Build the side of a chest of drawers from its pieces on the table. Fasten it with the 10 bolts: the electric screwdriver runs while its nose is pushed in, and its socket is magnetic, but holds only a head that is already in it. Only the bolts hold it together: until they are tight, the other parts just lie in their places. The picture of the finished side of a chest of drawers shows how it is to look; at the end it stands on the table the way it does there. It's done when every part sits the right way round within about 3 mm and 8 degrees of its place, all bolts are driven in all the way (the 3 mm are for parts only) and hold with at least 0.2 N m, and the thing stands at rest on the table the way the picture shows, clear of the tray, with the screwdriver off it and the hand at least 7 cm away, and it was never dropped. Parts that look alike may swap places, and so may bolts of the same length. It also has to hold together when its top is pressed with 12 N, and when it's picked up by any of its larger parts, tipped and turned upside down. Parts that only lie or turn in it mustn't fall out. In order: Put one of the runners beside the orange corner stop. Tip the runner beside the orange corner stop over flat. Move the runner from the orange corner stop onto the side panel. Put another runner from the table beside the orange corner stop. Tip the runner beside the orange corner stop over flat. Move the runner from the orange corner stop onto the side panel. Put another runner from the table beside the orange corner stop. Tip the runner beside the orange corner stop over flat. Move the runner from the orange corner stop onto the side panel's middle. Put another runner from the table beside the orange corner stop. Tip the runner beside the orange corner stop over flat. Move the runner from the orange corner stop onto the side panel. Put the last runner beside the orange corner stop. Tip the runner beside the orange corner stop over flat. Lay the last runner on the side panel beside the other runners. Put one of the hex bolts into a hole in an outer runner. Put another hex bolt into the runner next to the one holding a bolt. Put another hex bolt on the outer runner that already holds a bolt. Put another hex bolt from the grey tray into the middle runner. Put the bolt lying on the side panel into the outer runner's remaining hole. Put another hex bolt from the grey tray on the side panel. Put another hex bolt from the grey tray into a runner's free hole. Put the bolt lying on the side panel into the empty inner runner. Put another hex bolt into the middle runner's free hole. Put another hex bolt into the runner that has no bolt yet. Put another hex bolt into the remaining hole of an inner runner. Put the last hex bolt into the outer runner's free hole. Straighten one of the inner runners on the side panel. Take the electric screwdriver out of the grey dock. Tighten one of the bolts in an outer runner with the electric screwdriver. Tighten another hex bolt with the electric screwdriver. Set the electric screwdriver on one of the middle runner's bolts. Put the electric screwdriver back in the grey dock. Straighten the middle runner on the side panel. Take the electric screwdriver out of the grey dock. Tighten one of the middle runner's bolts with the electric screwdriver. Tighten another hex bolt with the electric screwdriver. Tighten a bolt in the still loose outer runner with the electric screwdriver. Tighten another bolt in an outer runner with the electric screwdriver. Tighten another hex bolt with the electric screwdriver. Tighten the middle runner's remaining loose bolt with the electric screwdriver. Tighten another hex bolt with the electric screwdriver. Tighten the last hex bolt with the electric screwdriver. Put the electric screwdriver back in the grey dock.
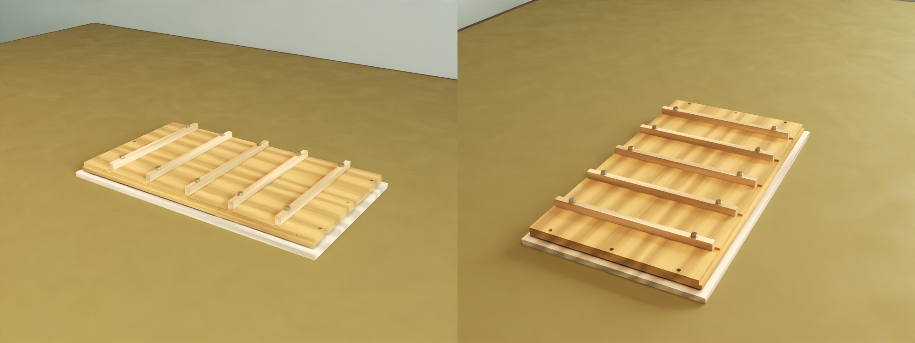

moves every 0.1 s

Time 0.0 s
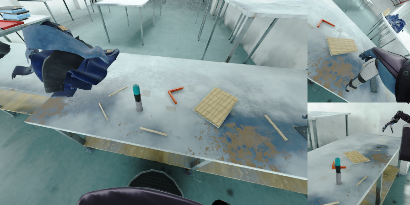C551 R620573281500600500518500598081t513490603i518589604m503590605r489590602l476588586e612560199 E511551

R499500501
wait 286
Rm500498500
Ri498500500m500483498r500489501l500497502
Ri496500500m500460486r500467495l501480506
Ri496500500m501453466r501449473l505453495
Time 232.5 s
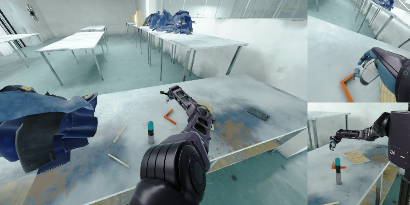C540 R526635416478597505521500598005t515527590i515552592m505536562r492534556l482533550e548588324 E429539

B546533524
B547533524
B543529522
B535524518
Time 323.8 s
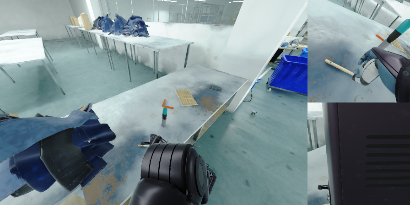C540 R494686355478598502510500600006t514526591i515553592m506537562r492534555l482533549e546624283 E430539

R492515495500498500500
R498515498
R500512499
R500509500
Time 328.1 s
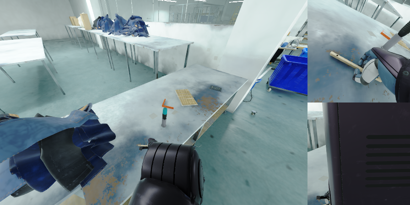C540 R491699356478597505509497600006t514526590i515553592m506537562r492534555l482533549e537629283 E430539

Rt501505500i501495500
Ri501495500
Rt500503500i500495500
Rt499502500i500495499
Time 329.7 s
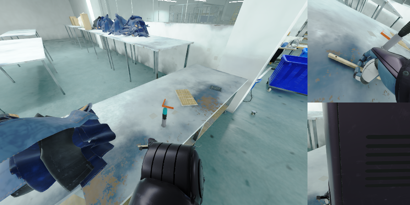C540 R491699356478597505509497600000t515531590i516546592m506537555r492535549l482534545e537629283 E430539

hold
hold
hold
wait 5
R499497500
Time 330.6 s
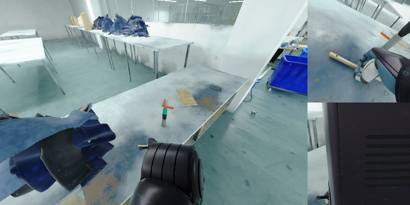C540 R491699356478597505509497600000t515531590i516545592m506537555r492535549l482534545e537629283 E430539

R499494500
R499487500
R499481499e512495502
R499476499
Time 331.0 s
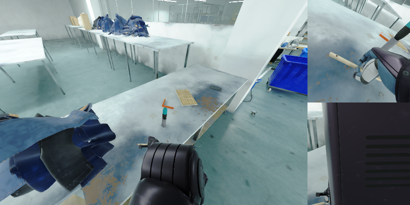C540 R491692356478597505509497600000t515531590i516545592m506537555r492535549l482534545e540627283 E430539

R499472499
R499473499
R499478498
R499487498
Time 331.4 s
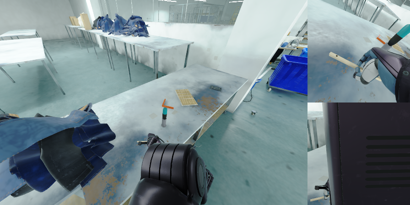C540 R490682356478597505509497600000t515531590i516545592m506537555r492535549l482534545e545625283 E430539

hold
hold
hold
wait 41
R499499499
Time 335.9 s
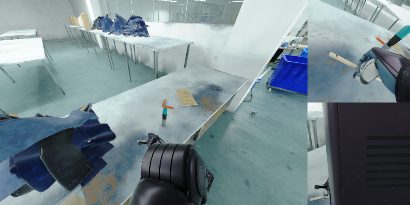C540 R490682356478597505509497600000t515531590i516545592m506537555r492535549l482534545e545625283 E430539

R500492500
R500484500
R500476500
R500470499e512491506
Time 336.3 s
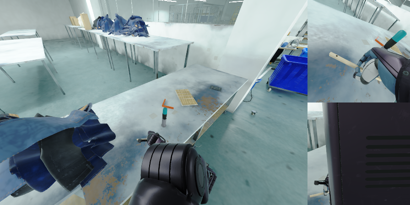C540 R491674356478597505509497600000t515531590i516545592m506537555r492535549l482534545e547624284 E430539

R500466499
R499465499
R498468500
R499474500
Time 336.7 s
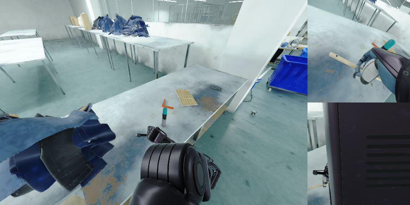C540 R491662356478597505509497600000t515531590i516545592m506537555r492535549l482534545e551620287 E430539

R499484499
hold
hold
hold
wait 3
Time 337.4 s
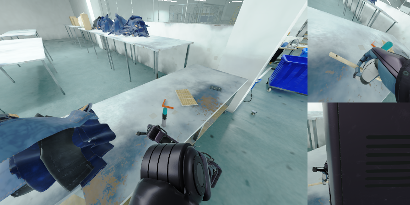C540 R491658356478597505509497600000t515531590i516545592m506537555r492535549l482534545e552619287 E430539

R499497500e502495502
R499491500e502490502
R499484499e501483501
R499478499e500477500
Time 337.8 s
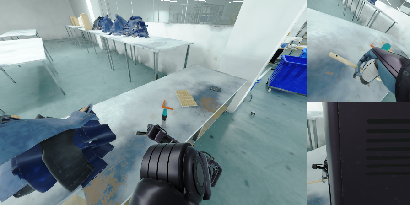C540 R491658356478597505509497600000t515531590i516545592m506537555r492535549l482534545e552620288 E430539

R499472499e500471500
R499468499e500467500
R499467499e499464499
R499467499e498462498
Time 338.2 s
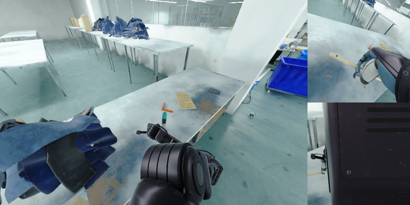C540 R491655356478597505509497600000t515531590i516545592m506537555r492535549l482534545e553619289 E430539

R499468500e496461496
R499471500e495462495
R499477500e494465493
R498484499e494471493
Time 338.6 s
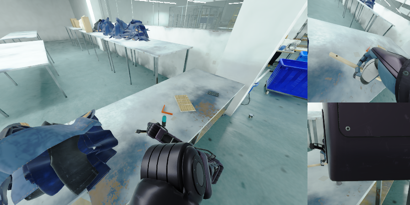C540 R491653356477597505509497600000t515531590i516545592m506537555r492535549l482534545e554617290 E430539

R498493499e494480493
hold
R499500499
Rt501504498
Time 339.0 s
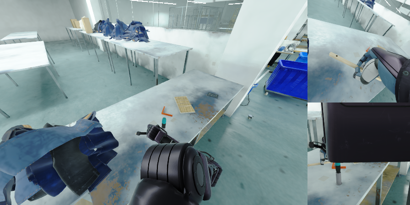C540 R491658356478597505509497600000t515531590i516545592m506537555r492535549l482534545e552619288 E430539

Ri501497498
hold
hold
B497496502
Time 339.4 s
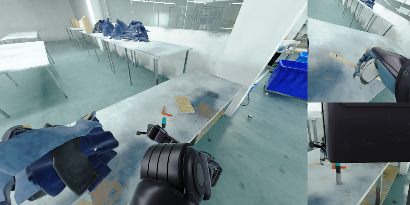C540 R491657356478597505509497600000t515531590i516545592m506537555r492535549l482534545e553619288 E430539

B491487508
B484475514
B478464520
B473456525
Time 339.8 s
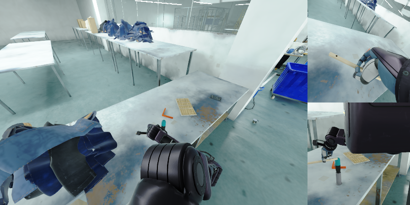C540 R491657357478597505509497600000t515531590i516545592m506537555r492535549l482534545e552619287 E430539

B469452528
B468449529
B469450528
B472455526
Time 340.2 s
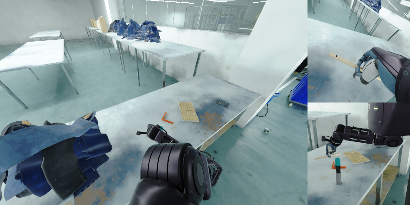C540 R490657356478597505509497600000t515531590i516545592m506537555r492535549l482534545e550619286 E430539

B475461522
B481471516
B489482510
B495492505
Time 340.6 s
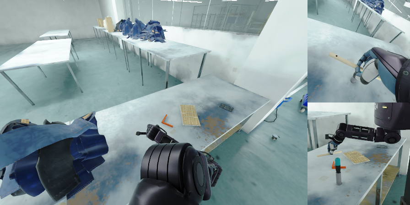C540 R489657355477597505509497600000t515531590i516545592m506537555r492535549l482534545e550619286 E430539

B494493505
B486485510
B476475516
B469466522
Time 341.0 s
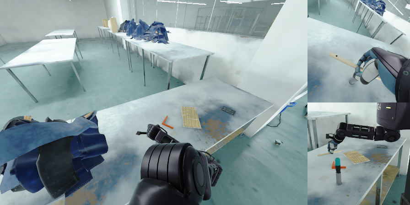C540 R492657357478597505509497600000t515531590i516545592m506537555r492535549l482534545e553619288 E430539

B464459526
B460455528
B460455528
B462458527
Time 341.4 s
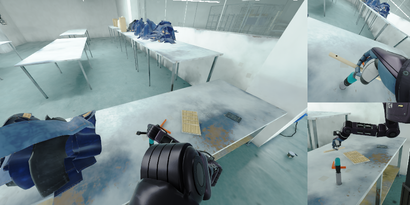C540 R490657356478597505509497600000t515531590i516545592m506537555r492535549l482534545e550619286 E430539

B466462524
B473469520
B480477515
B489488508
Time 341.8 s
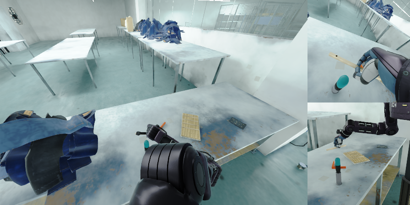C540 R489658355477597505509497600000t515531590i516545592m506537555r492535549l482534545e550619286 E430539

B494495503
B490493505
B479486512
B468477518
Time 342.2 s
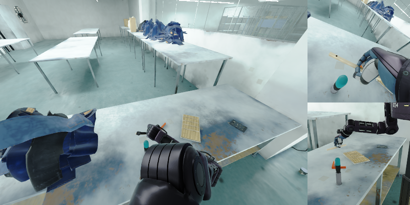C540 R492657356478598505509497600000t515531590i516545592m506537555r492535549l482534545e556619289 E430539

B459471522
B454466525
B452464526
B452464527
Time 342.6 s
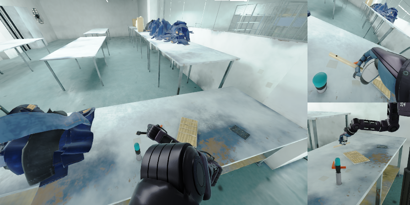C540 R490657356478597505509497600000t515531590i516545592m506537555r492535549l482534545e552619288 E430539

B455467526
B460471522
B468478517
B478484512
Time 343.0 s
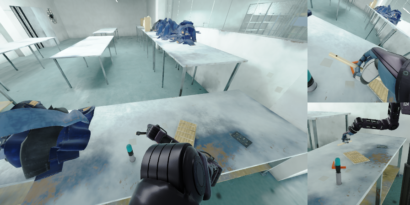C540 R490657356477597505509497600000t515531590i516545592m506537555r492535549l482534545e549619287 E430539

B489492506
hold
hold
hold
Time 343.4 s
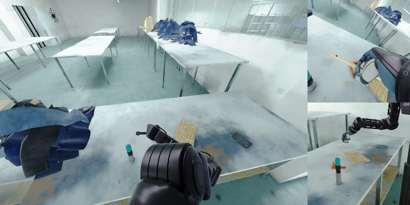C540 R490657356478597505509497600000t515531590i516545592m506537555r492535549l482534545e552619288 E430539

hold
hold
hold
hold
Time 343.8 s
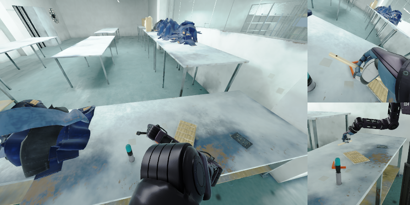C540 R490657356478597505509497600000t515531590i516545592m506537555r492535549l482534545e552619288 E430539

hold
hold
hold
hold
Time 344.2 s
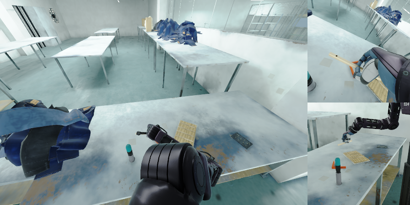C540 R491657356478597505509497600000t515531590i516545592m506537555r492535549l482534545e553619288 E430539

R499502499t502504499
R499507499t502504498e500507501
R499514499e500516501
R499521499e500523501
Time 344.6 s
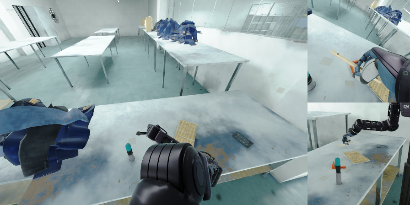C540 R491658356478597505509497600000t516531590i516546592m506537555r492535549l482534545e553618288 E430539

R499526500t500504498e500527501
R499531500e500531501
R499533499e501535502
R499533499e502538503
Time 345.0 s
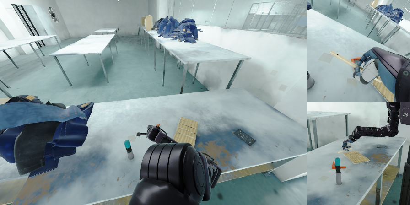C540 R491660356478597505509497600000t516531590i516546592m506537555r492535549l482534545e552620287 E430539

R499532499e503539504
R499528499e505538506
R499522499e506535507
R499515499e506530507
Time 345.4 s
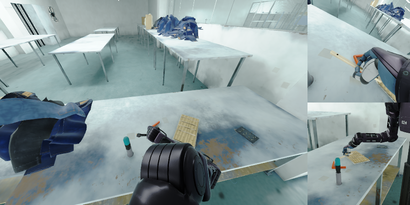C540 R491662356478597505509497600000t516531590i516546592m506537555r492535549l482534545e551619287 E430539

R499508499e506521507
hold
hold
hold
